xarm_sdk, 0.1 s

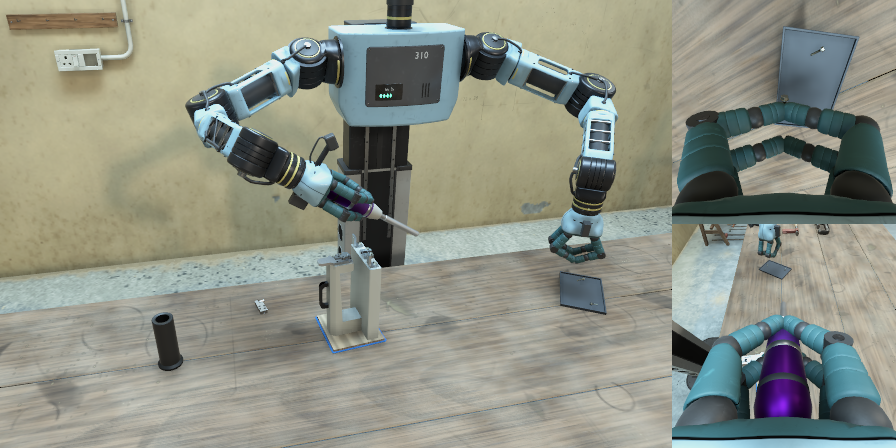R 509 -213 306, 1 85 -52, 100 -1 0, 0, tips 20 -6 129, 19 5 131, -19 9 129, -19 -10 130. L 456 314 84, -2 0 -100, 46 89 -1, 0, tips 19 5 108, 19 -4 108, -19 -5 108, -19 5 108. Base. Camera 1327 -441 709, -87 19 -46, 22 98 0
right.set_servo_cartesian([509.0, -213.1, 306.5, -180.0, -58.3, 89.2])
right.set_gripper_position(0)
right.move_thumb(20.0, -6.3, 129.4)
right.move_index(18.6, 5.0, 130.7)
right.move_middle(-18.6, 9.5, 129.3)
right.move_ring(-18.6, -10.1, 129.9)
left.set_servo_cartesian([456.5, 313.9, 84.3, -179.6, -0.8, 152.9])
left.set_gripper_position(0)
left.move_thumb(18.6, 4.8, 108.3)
left.move_index(18.6, -4.4, 108.3)
left.move_middle(-18.6, -5.2, 108.4)
left.move_ring(-18.6, 5.1, 108.4)
base.move(0.0, 0.0, 0.0)

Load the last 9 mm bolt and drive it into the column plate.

right.set_servo_cartesian([514.1, -205.9, 293.0, -180.3, -70.1, 89.2])
right.move_thumb(18.8, 1.4, 125.9)
right.move_index(18.6, -10.2, 122.6)
right.move_middle(-18.6, -2.4, 124.5)
right.move_ring(-18.6, 3.0, 124.2)
left.set_servo_cartesian([458.7, 301.1, 96.7, -179.3, -0.8, 141.4])
left.move_thumb(18.6, -2.1, 102.5)
left.move_index(18.6, 6.2, 99.4)
left.move_middle(-18.6, 5.2, 100.0)
left.move_ring(-18.6, -5.2, 100.0)
